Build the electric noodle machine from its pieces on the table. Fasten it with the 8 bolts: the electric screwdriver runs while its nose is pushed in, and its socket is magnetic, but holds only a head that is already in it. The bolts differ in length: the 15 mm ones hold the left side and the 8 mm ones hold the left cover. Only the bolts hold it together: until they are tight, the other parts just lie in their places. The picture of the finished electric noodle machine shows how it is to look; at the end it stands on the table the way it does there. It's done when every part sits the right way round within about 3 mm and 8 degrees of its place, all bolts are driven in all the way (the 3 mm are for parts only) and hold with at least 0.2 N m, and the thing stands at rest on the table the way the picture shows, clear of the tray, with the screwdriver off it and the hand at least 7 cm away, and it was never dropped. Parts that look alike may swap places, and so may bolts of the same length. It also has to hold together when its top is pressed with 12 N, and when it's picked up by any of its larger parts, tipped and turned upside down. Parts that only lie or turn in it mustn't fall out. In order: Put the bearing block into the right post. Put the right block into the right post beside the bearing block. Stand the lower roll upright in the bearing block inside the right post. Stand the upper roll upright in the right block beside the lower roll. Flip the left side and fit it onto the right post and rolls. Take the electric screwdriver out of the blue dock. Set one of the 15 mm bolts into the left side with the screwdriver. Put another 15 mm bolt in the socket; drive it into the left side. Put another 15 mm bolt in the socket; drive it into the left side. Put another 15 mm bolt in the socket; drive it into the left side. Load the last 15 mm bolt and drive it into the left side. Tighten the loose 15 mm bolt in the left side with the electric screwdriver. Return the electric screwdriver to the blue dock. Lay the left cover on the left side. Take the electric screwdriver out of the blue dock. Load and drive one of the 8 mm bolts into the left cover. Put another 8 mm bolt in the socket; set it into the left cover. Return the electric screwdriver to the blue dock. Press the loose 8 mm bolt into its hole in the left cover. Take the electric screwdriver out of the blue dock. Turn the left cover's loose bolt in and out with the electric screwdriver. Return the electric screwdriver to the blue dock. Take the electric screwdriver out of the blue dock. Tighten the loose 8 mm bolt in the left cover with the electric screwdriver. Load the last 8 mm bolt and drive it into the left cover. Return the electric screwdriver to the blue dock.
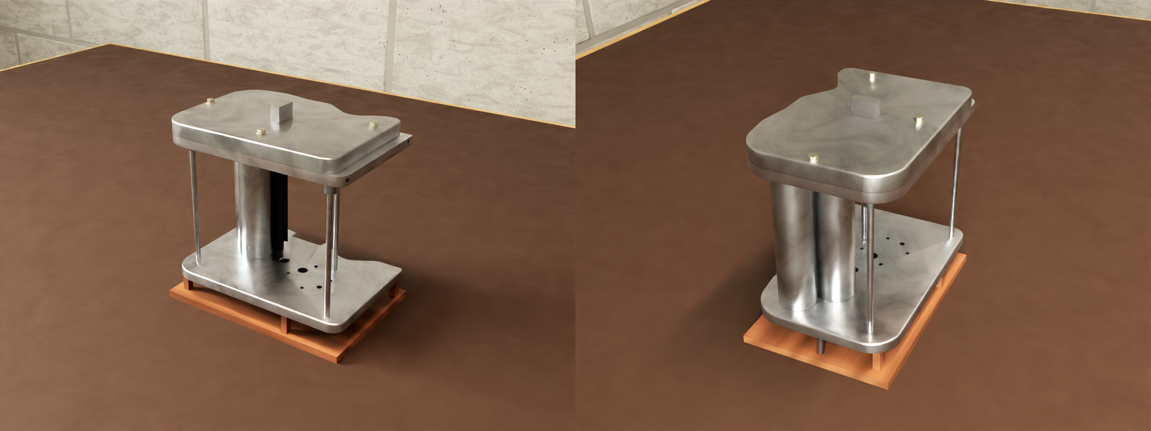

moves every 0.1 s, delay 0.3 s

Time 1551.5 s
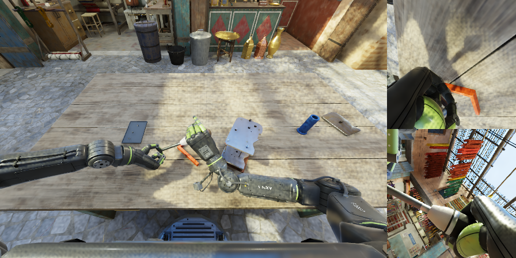C550 R499599333475515596445417499000t515543622i521549625m504544621r488547622l473589609e600603272 L470620323553530579460427555000t518461606i519449608m506455563r490457556l478459551e374562265 E500550

hold
L502499500
hold
Rt506521491
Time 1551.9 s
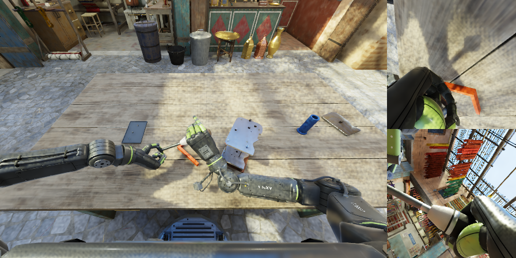C550 R499599333475515596445416499000t515543622i521549625m504544621r488547622l473589609e600603272 L470619323553530579460427555000t518461606i519449608m506455563r490457556l478459551e374562265 E500550

L501499500
hold
hold
hold
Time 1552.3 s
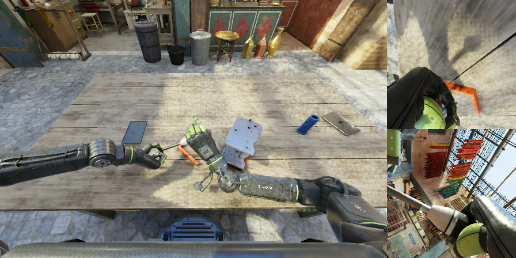C550 R499599333475515596445417499000t515543622i521549625m504544621r488547622l473589609e600603272 L471620323553530579460427555000t518461606i519449608m506455563r490457556l478459551e375562266 E500550

hold
hold
hold
hold
hold
